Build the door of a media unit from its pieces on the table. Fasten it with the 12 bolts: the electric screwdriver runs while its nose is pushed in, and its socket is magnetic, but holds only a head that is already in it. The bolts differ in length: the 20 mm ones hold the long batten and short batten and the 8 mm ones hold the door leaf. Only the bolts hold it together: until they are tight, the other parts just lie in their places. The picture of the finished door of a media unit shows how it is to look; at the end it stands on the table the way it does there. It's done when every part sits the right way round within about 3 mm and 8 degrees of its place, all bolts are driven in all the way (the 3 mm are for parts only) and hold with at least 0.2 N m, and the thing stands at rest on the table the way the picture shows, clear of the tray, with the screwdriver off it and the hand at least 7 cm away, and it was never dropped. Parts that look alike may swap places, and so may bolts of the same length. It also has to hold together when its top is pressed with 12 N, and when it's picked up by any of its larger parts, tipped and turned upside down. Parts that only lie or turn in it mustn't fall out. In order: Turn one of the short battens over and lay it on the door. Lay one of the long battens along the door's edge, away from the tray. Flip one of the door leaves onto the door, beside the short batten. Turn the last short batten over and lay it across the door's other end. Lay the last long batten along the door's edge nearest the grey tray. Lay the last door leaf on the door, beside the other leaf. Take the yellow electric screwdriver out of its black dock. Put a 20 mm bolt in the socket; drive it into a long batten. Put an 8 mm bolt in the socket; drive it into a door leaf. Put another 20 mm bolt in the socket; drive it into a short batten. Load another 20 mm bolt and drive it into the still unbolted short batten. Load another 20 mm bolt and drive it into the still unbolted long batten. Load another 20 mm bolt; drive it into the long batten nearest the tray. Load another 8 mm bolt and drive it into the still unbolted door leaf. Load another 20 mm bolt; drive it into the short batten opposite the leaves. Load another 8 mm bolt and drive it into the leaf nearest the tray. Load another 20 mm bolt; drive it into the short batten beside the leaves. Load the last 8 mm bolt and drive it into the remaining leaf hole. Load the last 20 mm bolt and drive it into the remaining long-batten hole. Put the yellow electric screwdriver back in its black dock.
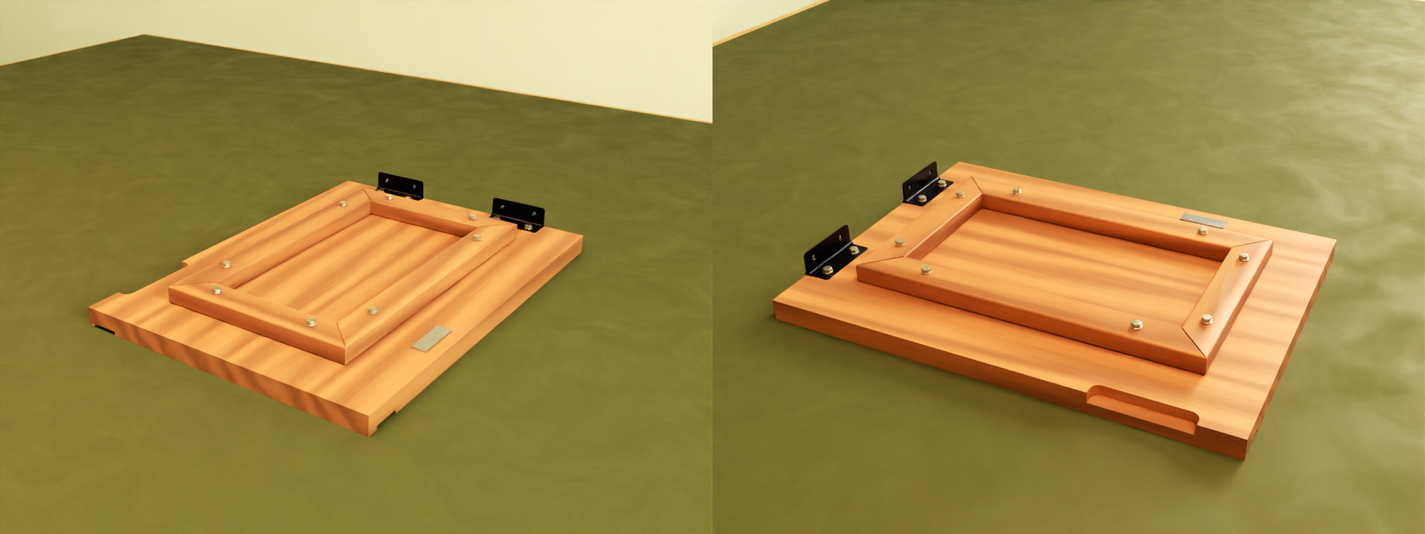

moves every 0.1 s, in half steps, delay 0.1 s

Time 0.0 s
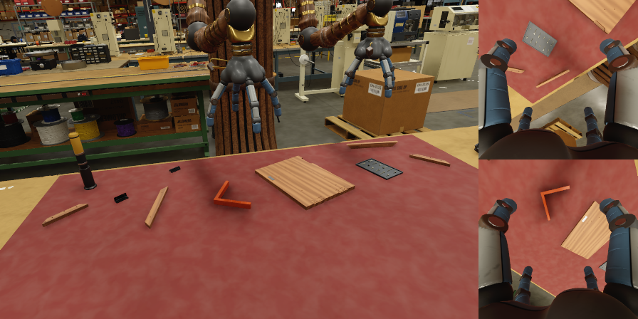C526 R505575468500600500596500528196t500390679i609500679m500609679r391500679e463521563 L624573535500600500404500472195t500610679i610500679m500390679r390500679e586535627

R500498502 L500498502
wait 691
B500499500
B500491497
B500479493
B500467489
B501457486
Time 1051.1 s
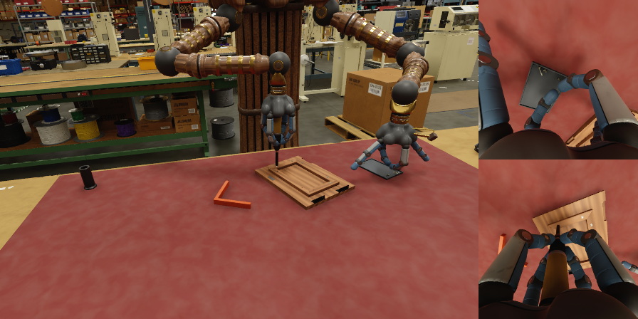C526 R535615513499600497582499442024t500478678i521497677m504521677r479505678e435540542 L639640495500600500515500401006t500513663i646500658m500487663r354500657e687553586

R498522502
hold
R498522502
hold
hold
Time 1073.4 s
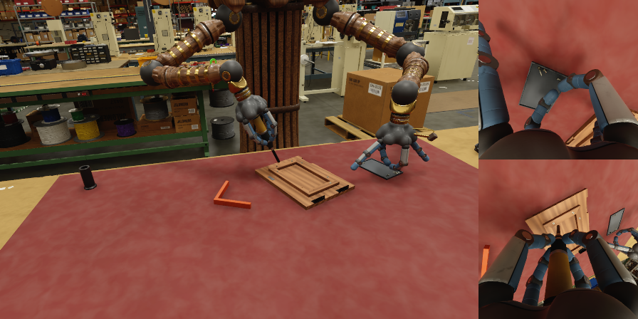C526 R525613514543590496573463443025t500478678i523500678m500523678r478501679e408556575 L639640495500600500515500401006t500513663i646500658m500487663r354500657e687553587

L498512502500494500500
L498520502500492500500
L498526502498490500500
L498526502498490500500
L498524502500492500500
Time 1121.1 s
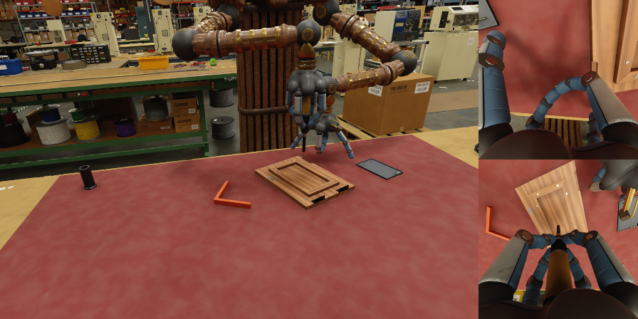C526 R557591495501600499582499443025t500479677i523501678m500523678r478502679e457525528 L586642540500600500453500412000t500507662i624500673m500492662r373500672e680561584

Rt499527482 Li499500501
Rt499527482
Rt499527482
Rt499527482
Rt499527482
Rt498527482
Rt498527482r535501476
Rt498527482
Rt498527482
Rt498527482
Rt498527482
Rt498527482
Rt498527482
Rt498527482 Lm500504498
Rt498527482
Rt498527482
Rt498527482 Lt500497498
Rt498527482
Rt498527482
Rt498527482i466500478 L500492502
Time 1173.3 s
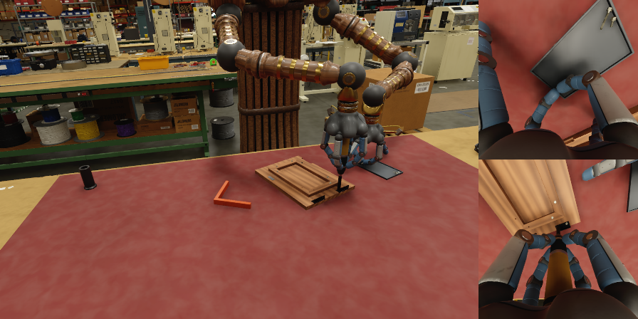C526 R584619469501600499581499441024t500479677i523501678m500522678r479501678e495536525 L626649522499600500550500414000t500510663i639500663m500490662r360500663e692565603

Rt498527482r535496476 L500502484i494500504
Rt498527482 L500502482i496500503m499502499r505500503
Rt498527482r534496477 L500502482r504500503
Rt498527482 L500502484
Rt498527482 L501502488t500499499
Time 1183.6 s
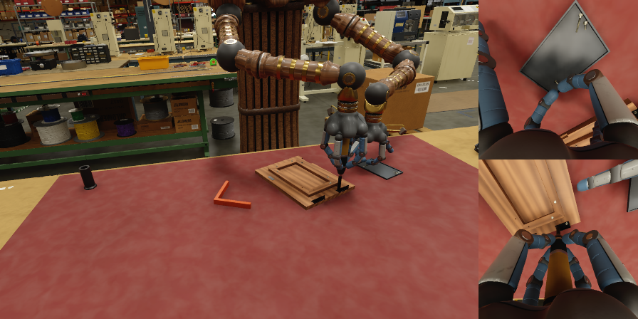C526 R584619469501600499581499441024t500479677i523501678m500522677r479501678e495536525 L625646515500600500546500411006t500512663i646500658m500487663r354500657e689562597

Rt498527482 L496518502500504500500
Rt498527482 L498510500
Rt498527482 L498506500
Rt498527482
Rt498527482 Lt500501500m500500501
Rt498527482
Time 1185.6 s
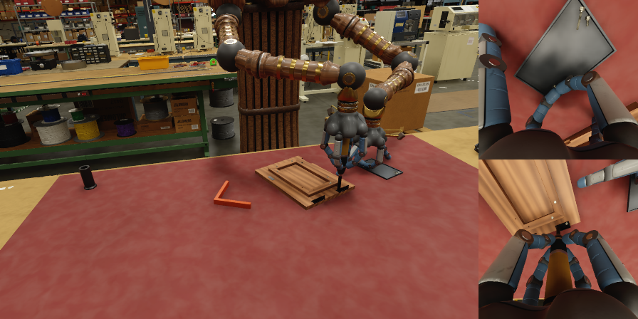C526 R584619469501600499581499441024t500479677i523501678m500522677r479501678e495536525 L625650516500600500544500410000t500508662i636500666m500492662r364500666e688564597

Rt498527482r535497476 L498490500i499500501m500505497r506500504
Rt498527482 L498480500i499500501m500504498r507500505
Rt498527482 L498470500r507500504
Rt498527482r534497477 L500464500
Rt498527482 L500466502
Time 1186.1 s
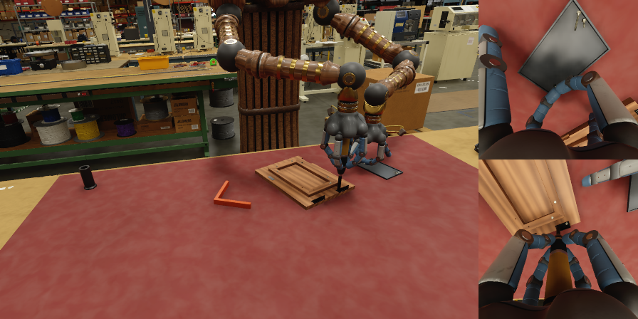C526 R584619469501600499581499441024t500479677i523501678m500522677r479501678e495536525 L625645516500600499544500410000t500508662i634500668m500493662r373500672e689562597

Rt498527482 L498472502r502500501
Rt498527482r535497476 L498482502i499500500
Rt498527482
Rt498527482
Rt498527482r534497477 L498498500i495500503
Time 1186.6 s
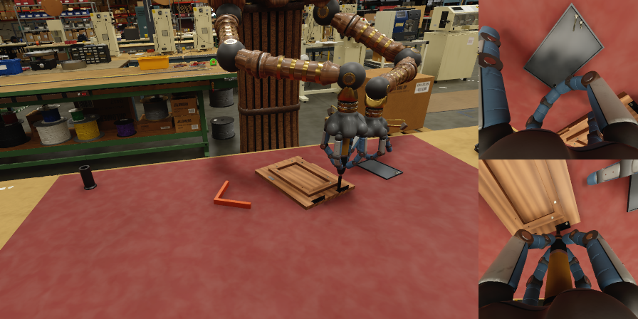C526 R584619469501600499581499441024t500479677i523501678m500522677r479501678e495536525 L625641516500600500544500410000t500508662i632500668m500493662r376500673e691560597

Rt499527482 L498498500i493500504
Rt499527482
Rt499527482r535497476 Li495500503
Rt499527482
Rt499527482
Rt499527482r534497477
Rt499527482
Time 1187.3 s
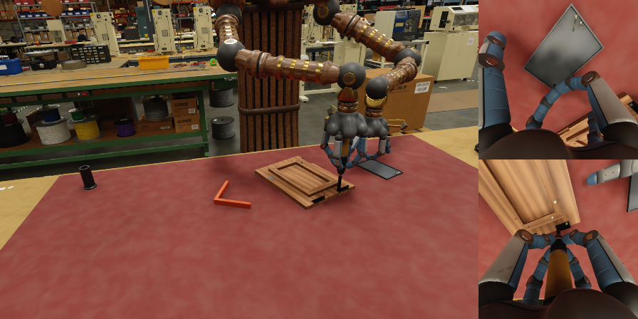C526 R584619469501600499581499441024t500479677i523501678m500522677r479501678e495536525 L625641516500600500544500410000t500508662i624500673m500493662r376500673e691560597

Rt499527482i467499479
Rt499527482r535497476
Rt499527482
Rt499527482
Rt499527482r534497477
Rt499527482
Rt499527482 L498496500
Rt499527482r535497476 L498490502
Rt499527482 L498480502500498500500
Rt499527482 L496466502502494502500e505484491
Rt499527482r534497477 L493454505504488503500
Rt499527482 L489444505509478507500
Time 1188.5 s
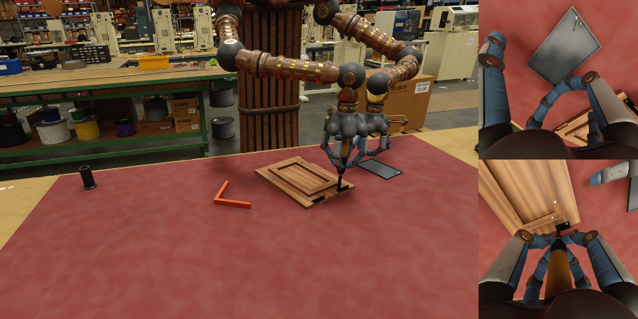C526 R584619469501600499581499441024t500479677i523501678m500522677r479501678e495536525 L625635516499600501547501412000t500508662i624500673m500493662r376500673e692558597

Rt499527482 L485442508513466508500
Rt499527482r535498476 L481448510518454512500
Rt499527482 L477460513524444515500
Rt499527482 L478476515528440515500
Rt499527482r534497477 L476490515532440512500e479524494
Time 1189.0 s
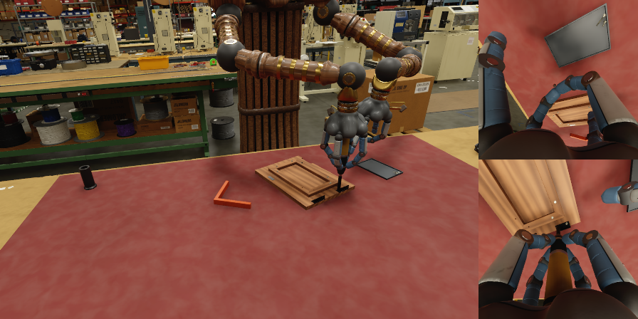C526 R584619469501600499581499441024t500479677i523501678m500522677r479501678e495536525 L620622520483598515580522444000t500508662i624500673m500493662r376500673e690561596

Rt499527482 L476498517533440510500
Rt499527482r535497476 L476500517535442508500
Rt499527482 L474502517537442508500e483518494
Rt499527482 L476502517539444505500e497494488
Rt499527482r534497477 L476502517543446503500
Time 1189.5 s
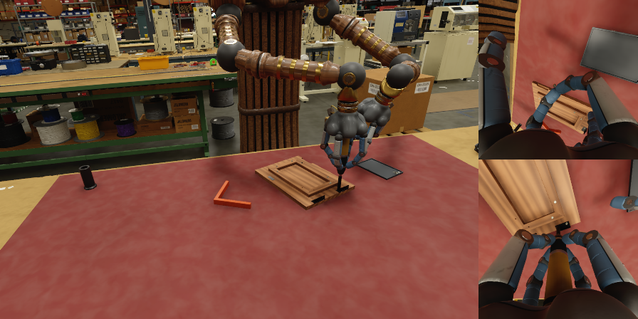C526 R584619469501600499581499441024t500479677i523501678m500522677r479501678e495536525 L613621524465589530593537499000t500508662i624500673m500493662r376500673e686566596

Rt499527482 L474502517544448501500e485510492
Rt499527482 L474500517546450498500
Rt499527482r535497476 L476498517548452496500
Rt499527482 L476496519550454496500
Rt499527482 L474494519552456496500
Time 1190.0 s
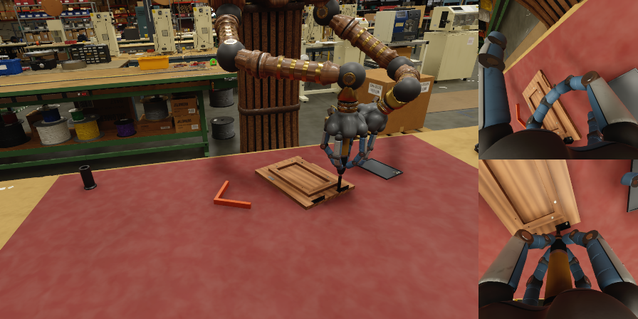C526 R584619469501600499581499441024t500479677i523501678m500522677r479501678e495536525 L606621530446571545577519561000t500508662i624500673m500493662r376500673e682570595

Rt499527482 L476492517554458494500e485510492
Rt499527482r534497477 L476490517553462492500
Rt499527482 L480490515547468492500
Rt499527482 L482492514539474493500
Rt499527482r535498476 L487494510528482495500
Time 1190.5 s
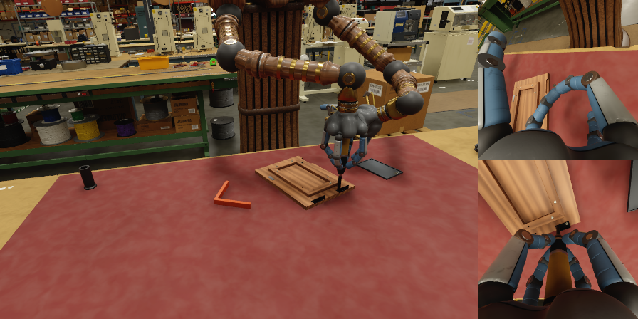C526 R584619469501600499581499441024t500479677i523501678m500522677r479501678e495536525 L600618534434554553554483583000t500508662i624500673m500493662r376500673e680573595

Rt499527482 L491496507518490498500
Rt499527482
Rt499527482r534497477 L496498502
Rt499527482 L496498500500500500500
Rt499527482r535497476
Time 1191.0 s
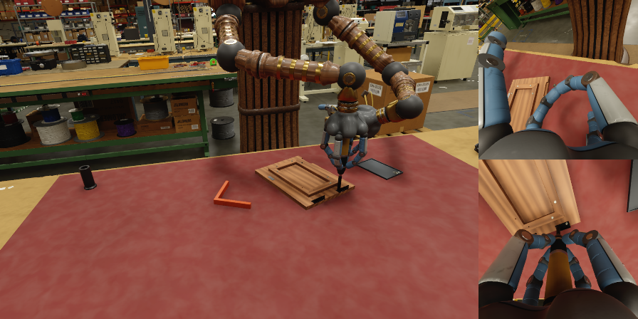C526 R584619469501600499581499441024t500479677i523501678m500522677r479501678e495536525 L599617535432548555548473584000t500508662i624500673m500493662r376500673e679574596

Rt499527482
Rt499527482
Rt499523486i474500485m496470481r527497483
Rt499517491i482500491m496478487r519497490
Rt499512494i489500495m496484492r513497494
Rt499510496i492500497m496487494r509497496
Rt499508497i495500498m497490495r507498497
Rt500506497i496499498m498492496r506498497
Rt500505498i497499499m499494497r505499498
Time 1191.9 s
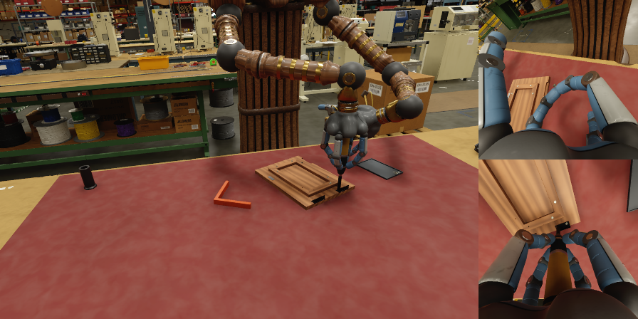C526 R584619469501600499581499442026t500478678i524501678m499523678r478501679e495536525 L598617535432548555548473584000t500508662i624500673m500493662r376500673e678574596

Rt500504498i497499499m499495498r504499498
Rt500503498i498499499
Rt500503499m499496499r503499499
Rt500505498i495499498m499493497r508499497
Rt500513494i482499491m499481490r519499490
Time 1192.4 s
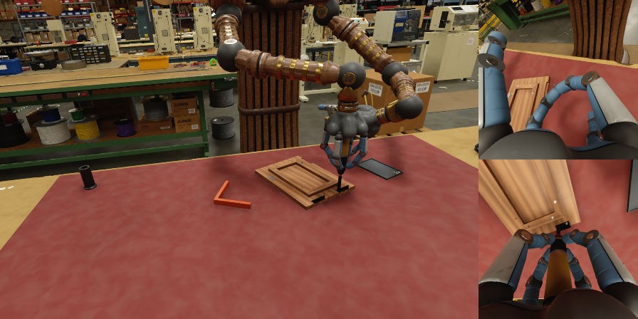C526 R584619469501600499581499441026t500478678i523501678m499523678r478501678e495536525 L598617535432548555548473584000t500508662i624500673m500493662r376500673e678574596

Rt500522487i470499481m499469480r531499480
Rt500526483i464499475m499463474r537499474 Lm500503498
Ri465499476
Rr536499475
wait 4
Rm500464475
hold
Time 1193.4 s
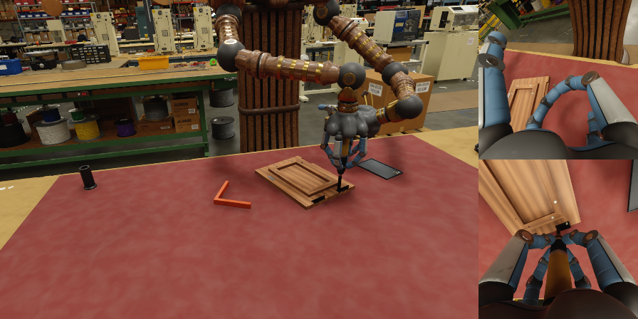C526 R584620469501600499581499441024t500479677i523501677m499522677r479501678e495536525 L598617535432548555548473584000t500508662i624500673m500493662r376500673e678574596

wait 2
R491504505500500496500
R480496504498500486500
R468494506497500476500i465498477
R462498505498500470500
R460502505498500468500
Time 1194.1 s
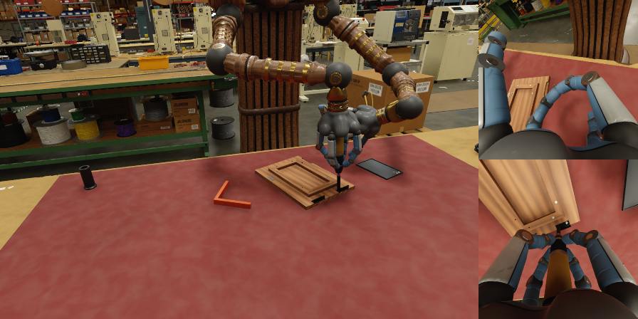C526 R580619470513599498580488442025t500479677i523501678m500523677r479501678e485539526 L599617534432548555548473584000t500508662i624500673m500493662r376500673e678574596

R461504507498500468500e409546533
R463506509496500470500
R469506508497500472500
R476500505500500480500m500463475
R486494504501500488500
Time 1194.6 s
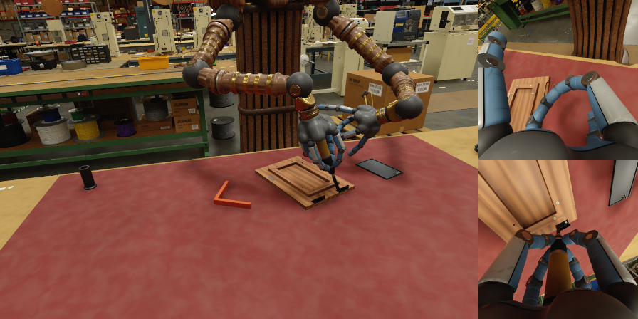C526 R572620471540591495573465442025t500479677i523501678m500522677r479501678e459553536 L598617535432549555547473584000t500508662i624500673m500493662r376500673e679574596

R498484502i465499477
R512474503
R514472502m500464475
hold
hold
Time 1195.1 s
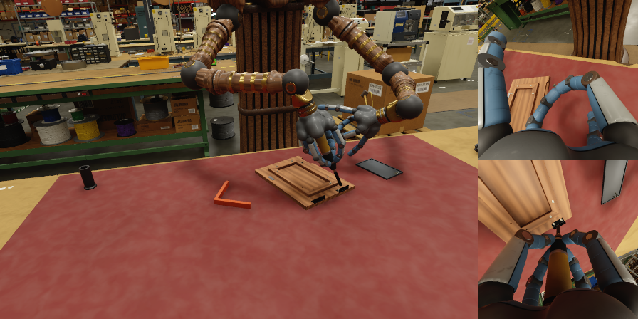C526 R574616471542591495573463442024t500479677i523501678m500522677r479501678e459553536 L598617534432548555548473584000t500508662i624500673m500493662r376500673e679574596

hold
R498496502
hold
hold
Rr536500476
hold
hold
hold
hold
hold
Rt499526483
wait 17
Rm501464475
hold
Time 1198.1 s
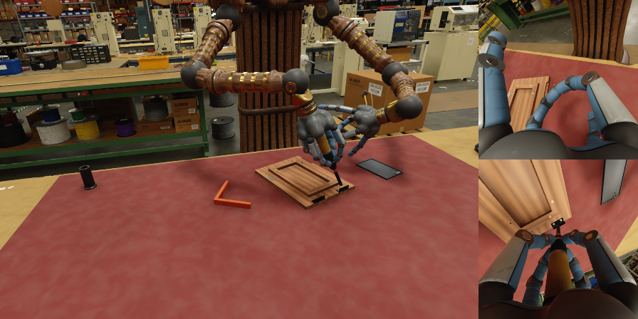C526 R574616471542591495573463442024t500479677i523501678m500522678r479501678e459553536 L598617535432548555548473584000t500508662i624500673m500493662r376500673e679574596

hold
Rm500464475
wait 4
R498494502 Le499490490
R498486502 L498498502502502500500
R497478508500500498500 L498498502504504500500e499478474
R492470521500502496500e482494502 L498500502504506500500
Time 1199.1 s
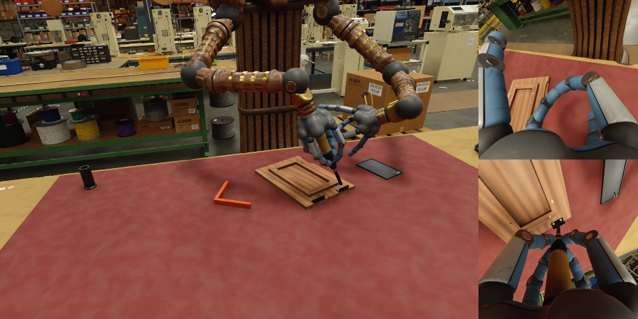C526 R574615471542591495573463442024t500479677i523501678m500522678r479501678e459552536 L598617535432548555548472583000t500508662i624500673m500493662r376500673e679573595

R486464536501504494500 L498498500504506500500e496476470
R476462555501504492500 L498500502504506500500
R468464572503506488500 L500500502502506498500
R461468581504506485500e432532551
R458472588504506485500
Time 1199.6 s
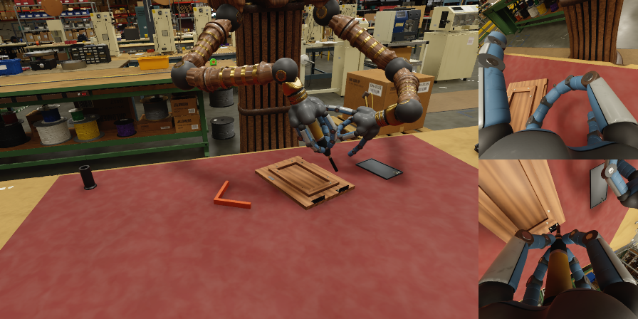C526 R569607482548587494568458439024t500479677i523501678m500522678r479501678e447554542 L598618535435546561552469579000t500508662i624500673m500493662r376500673e679569590

R458472590504506485500i465500477e432536567
R459470592506506483500
R458472590506506485500e439538578
R456474590506506485500
R457478592506506485500e448538587
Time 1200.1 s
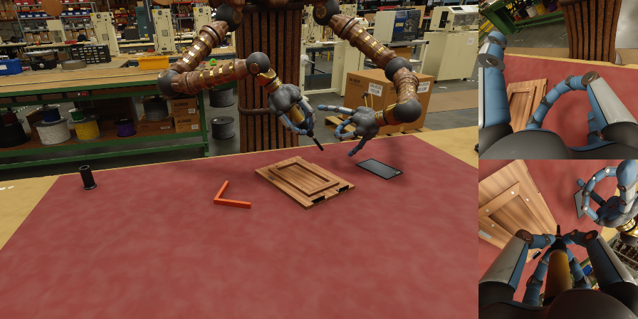C526 R558599506560580493557451433024t500479677i523501678m500522678r479501678e427565562 L598618535436547561553469579000t500508662i624500673m500493662r376500673e678568589

R459478592506506485500
R460478589506506485500e457532594
R468478582506504485500
R489480572507504487500 L500498502
R511484557505502491500
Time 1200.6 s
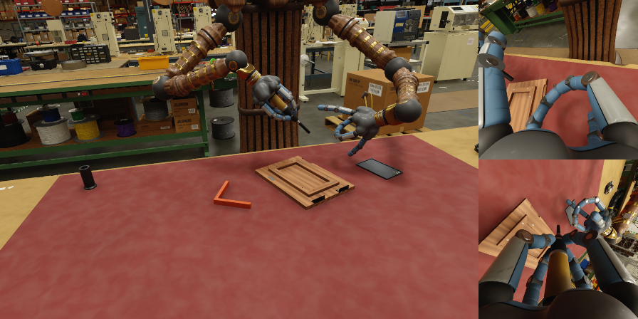C526 R547592531571569491543446428024t500479677i523501678m500522677r479501678e414577592 L598618535436547561553469579000t500508662i624500673m500493662r376500673e678568589

R537490538503500494500
R555494522
R567498508502500500500m501464475
R571498502
R558498499
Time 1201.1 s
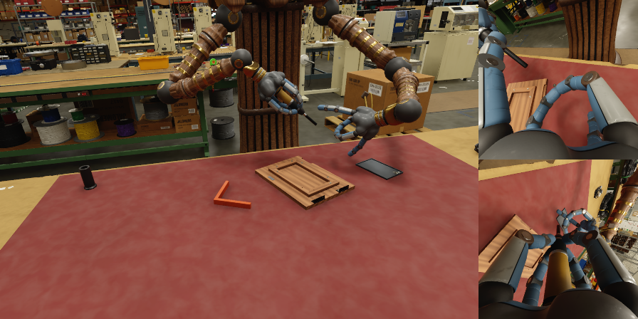C526 R558590538574567492540446426024t500479677i523501678m500522677r479501678e420581588 L598618535436547561553469579000t500508662i624500673m500493662r376500673e678568589

R542496499
R526496499
R514498500
hold
hold
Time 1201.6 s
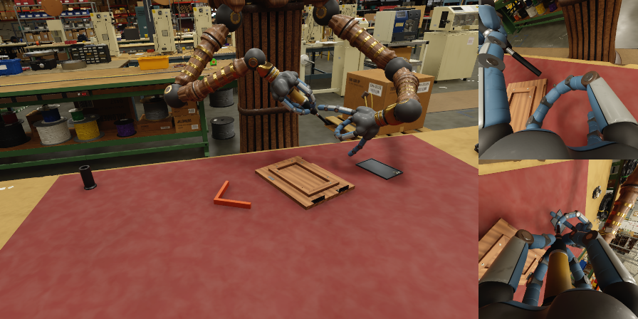C526 R569591537574567492541447426024t500479677i523501678m500522677r479501678e428583580 L598618535436547561553469579000t500508662i624500673m500493662r376500673e678568589

hold
Ri466500477
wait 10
Rt499527482
hold
Rm500464475
hold
hold
hold
hold
hold
hold
hold
hold
hold
L498496502
L492492503i501500499m501502498r499500499
L486488502i502500498r498500499
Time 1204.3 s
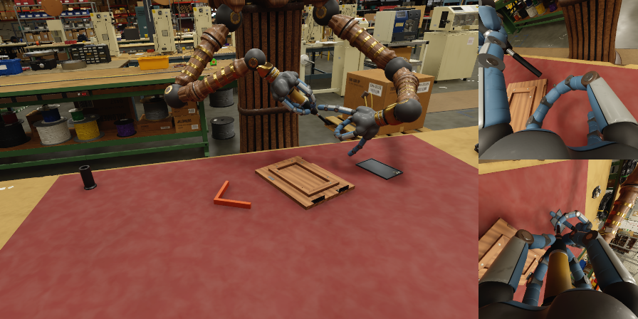C526 R569591537574567492540446426024t500479677i523501678m500522677r479501678e428583580 L598617535436547561553469579000t500508662i624500673m500493662r376500673e678568589

L480482502502502502500t500499499i503500498r497500498
L478480503i504500498r496500498
L480482502m500502499
Ri466500478 L486486504i503500499r497500498
L490492503i502500499r498500499
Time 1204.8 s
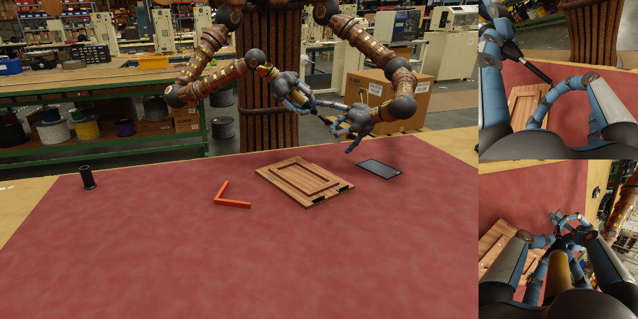C526 R569591537574567492540446426024t500479677i523501678m500522677r479501678e428583580 L593613535436546562554468578000t500508662i628500671m501493662r372500671e677568588

L494494503
L496496502i501500499r498500499
L498498502m500501499
L496500502
L496500502
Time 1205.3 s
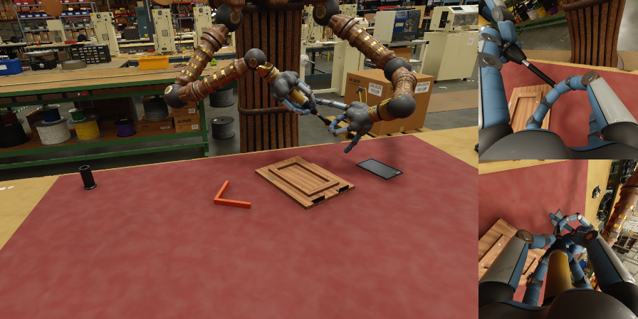C526 R569591537574567492540446426024t500479677i523501678m500522677r479502678e428583580 L592612535436545562554468578000t500508662i631500669m500493662r369500669e677568587

L496498502
L496498502
Rr535499476 L496496502
L496496502500502500500
L496496502502504500500
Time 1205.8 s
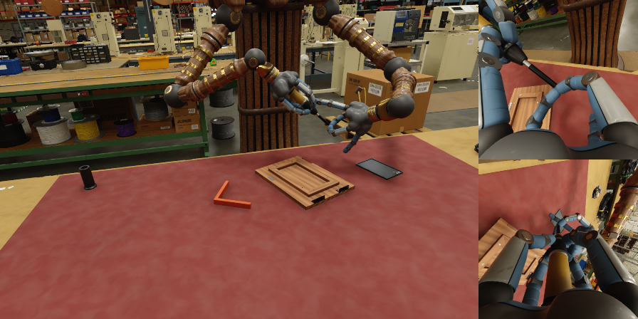C526 R569591537574567492540446426024t500479677i523501678m500522677r479501678e428583580 L591612535436545562554468578000t500508662i631500669m500493662r369500669e676568587

L496496502506510499500e484482470
L496498500510516499500e478464450
L496498500508512499500e483464456
L498498502498496500500
L501496506486480502500
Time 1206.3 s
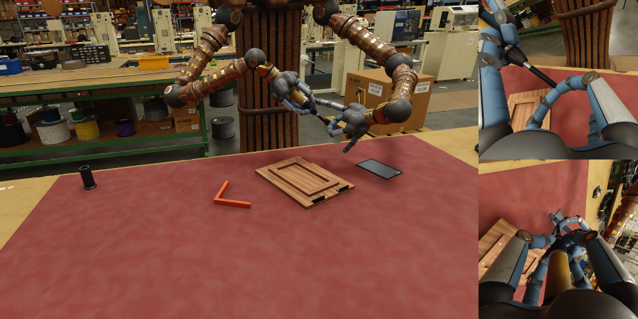C526 R569591537574567492541447426024t500479677i522501678m499522677r479501678e428583580 L591612535442542570560464572000t500508662i631500669m500493662r369500669e673563580

R505496505m501464476 L503496508480472502500
L503496506484476502500
L500498502494490501500
L496498500504506500500
L494500499510514499500e475484459
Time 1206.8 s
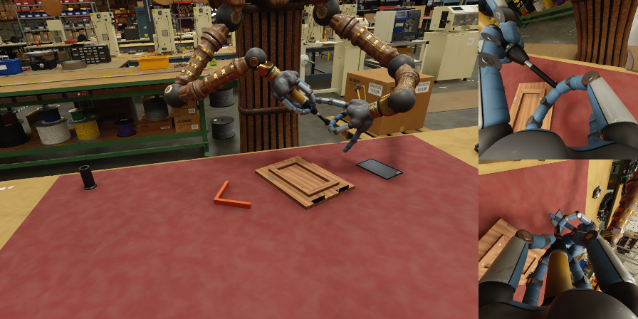C526 R569590537574567492541446426024t500479677i523501678m500522678r479501678e428583580 L591612535431548555548473584000t500508662i631500669m500493662r369500669e682566592

Rr535500476 L496500500510514499500
Rt499527482
Rt499527482
Rt499527482
Rt499527482
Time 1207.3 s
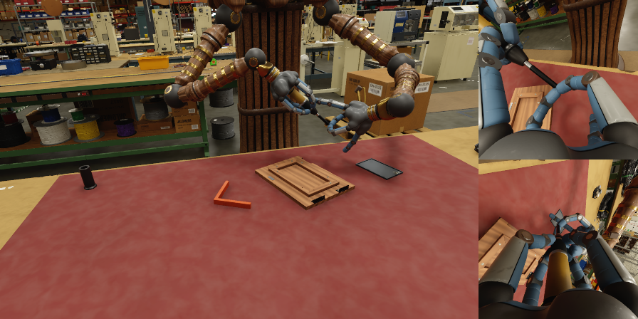C526 R569590537574567492541447426024t500479677i523501678m500522678r479501678e428583580 L591612535436546562553469579000t500508662i631500669m500493662r369500669e679564586

Rt499527482 L496498502
Rt499527482
Rt499527482 L498498502i501500499r499500499
Rt499527482 Li502500499r498500499
Rt499527482 L500500502t500499500i503500498r497500498
Rt499527482 L502502504m501501500
Rt499527482 L508506503i502500499r498500498
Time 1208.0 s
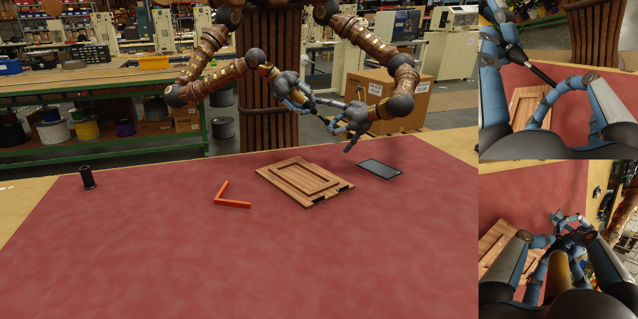C526 R569591537574567492541447426024t500479677i523501678m500522678r479501678e428583580 L591612535436546562553469579000t500508662i633500668m500493662r367500668e679564586

Rt499527482 L514512500i502500499
R498498502500500498500t499527482 L520516500m499501499r498500499
R498498502t499527482 L524518499t500498499i502500499
Rt499527482 L522516499i502500498
Rt499527482 L516514502i503500497m500501499
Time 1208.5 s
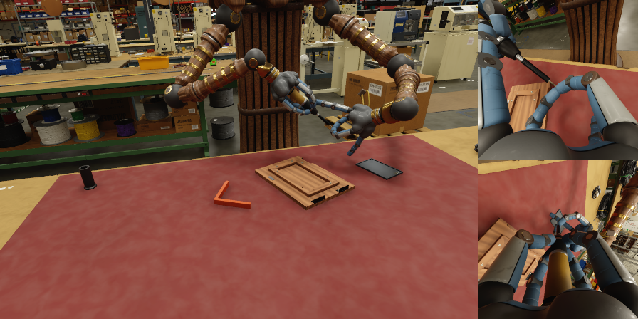C526 R569591537574566492540446426024t500479677i523501678m500522678r479502678e428583580 L595615534436545562554469578000t500508662i636500666m500493662r364500666e679565587

Rt499527482 L508508503i504500497r500500499
Rt499527482
Rt499527482 L500498502
Rt499527482
Rt499527482
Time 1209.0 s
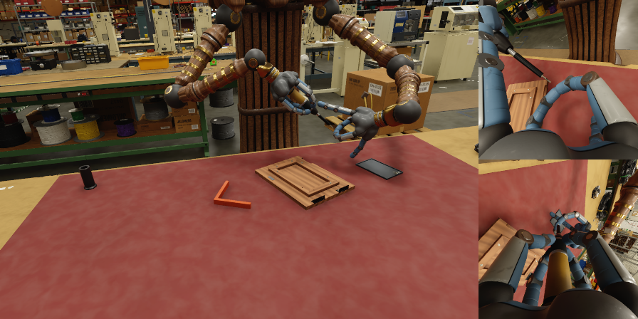C526 R569591537574566492540446426024t500479677i523501678m500522678r479502678e428583580 L598618534436546562554469578000t500507662i639500664m500493662r365500665e679565587

Rt499527482 Lr499500500
Rt499527482
Rt499527482
Rt499527482
Rt499527482
Rt499527482
Rt499527482
Rt499527482
Rt499527482
Rt499527482
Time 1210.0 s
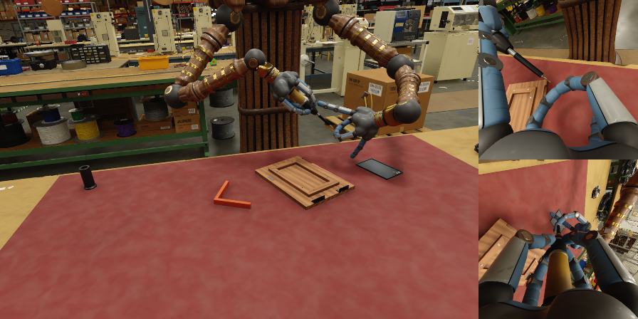C526 R569591537574566492540446426024t500479677i523501678m500522678r479502678e428583580 L598617534436546562554469578000t500507662i640500663m500493662r363500665e679565587

Rt499527482
Rt499527482
Rt499527482
Rt499527482
Rt499527482
Rt499527482
hold
hold
Rm501464475
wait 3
Rt499527481
Rt499527481
hold
Rt499527482
Rt499527482
Rt499527482
Rt499527482
Rt499527482
Rt499527482
Rt499527482
Rt499527482
Rt499527482
Rt499527482
Rt499527482
Rt499527482
Rt499527482
Rt499527482
Rt499527482
Rt499527482
Rt499527482i467500478
hold
hold
Rm500464475
hold
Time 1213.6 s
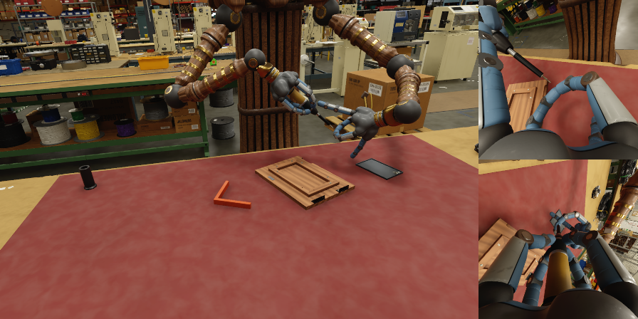C526 R569591537574566492540446426024t500479677i523501678m500523678r479502678e428583580 L598617534436546562554469578000t500507662i640500663m500493662r363500665e679565587

hold
hold
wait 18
Rt499527481
Rt499527481
hold
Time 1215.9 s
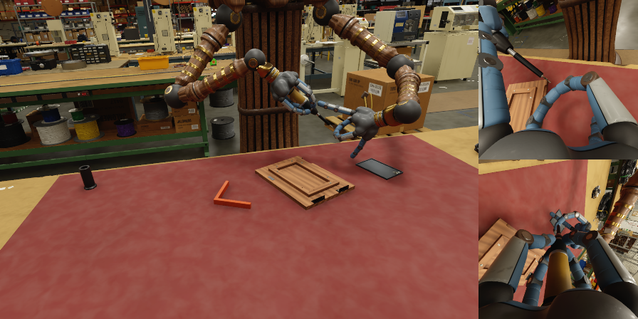C526 R569591537574566492540446426024t500479677i523501678m500523678r479502678e428583580 L598617534436546562554469578000t500507662i640500663m500493662r363500665e679565587

hold
Rt499527482
Rt499527482
Rt499527482
Rt499527482
Rt499527482
Rt499527482
Rt499527482
Rt499527482
Rt499527482
Rt499527482
Rt499527482
Rt499527482
Rt499527482i467500479
Rt499527482
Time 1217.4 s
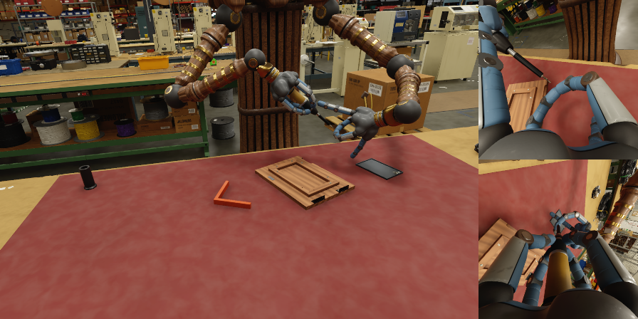C526 R569591537574566492540446426024t500479677i523501678m500523678r479502678e428583580 L598617534436546562554469578000t500507662i640500663m500493662r363500665e679565587

Rt499527482
Rt499527481
Rt499527481
Rt499527482
Rt499527482
Rt499527482
Rt499527482
Rt499527482
Rt499527482
R492496503t499527482 L502498502t500501500i501500499r499500499
R480496504t499527482 L508496501i504500497m500499500r495500496
